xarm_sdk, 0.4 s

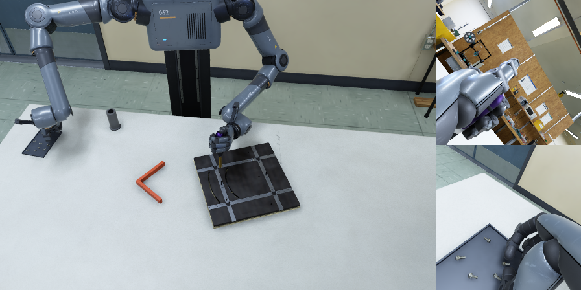R 307 -572 19, 5 -24 -97, -100 1 -5, 2, tips 17 33 108, 25 60 109, 6 43 75, -13 41 66. L 526 55 184, 26 -94 23, -93 -30 -19, 0, tips 70 -94 79, 25 -47 84, 6 -37 74, -13 -39 73. Base. Camera 1411 43 1087, -69 5 -73, 7 100 0
right.set_servo_cartesian([307.4, -571.8, 18.5, -177.1, -13.7, -91.3])
right.set_gripper_position(16)
right.move_thumb(16.9, 33.3, 107.6)
right.move_index(25.1, 59.6, 109.2)
right.move_middle(5.6, 43.5, 74.9)
right.move_ring(-13.1, 40.6, 66.3)
left.set_servo_cartesian([526.3, 54.6, 184.5, -39.4, -72.7, 146.0])
left.set_gripper_position(0)
left.move_thumb(69.8, -93.6, 79.1)
left.move_index(24.6, -47.0, 83.8)
left.move_middle(5.6, -37.1, 73.6)
left.move_ring(-12.8, -38.8, 73.1)
base.move(0.0, 0.0, 0.0)

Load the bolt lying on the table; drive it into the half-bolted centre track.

right.set_servo_cartesian([308.0, -571.4, 18.6, -177.2, -13.7, -91.4])
right.set_gripper_position(19)
right.move_thumb(16.9, 32.7, 107.6)
right.move_index(25.5, 59.9, 109.3)
right.move_middle(5.6, 43.5, 74.4)
right.move_ring(-13.3, 40.6, 65.8)
left.set_servo_cartesian([526.0, 56.4, 178.0, -37.1, -73.4, 143.9])
left.move_thumb(67.2, -95.3, 79.3)
left.move_index(24.7, -46.1, 81.3)
left.move_middle(5.6, -38.7, 69.5)
left.move_ring(-12.9, -39.2, 69.7)
